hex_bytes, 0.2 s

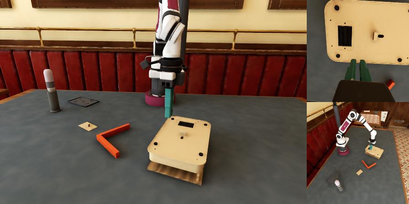R 54 225 497, 1 100 0, -40 1 -92, 8. Camera 334, 0 35 94, 100 -1 0

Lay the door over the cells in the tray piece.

5F49077C47F8807861B99
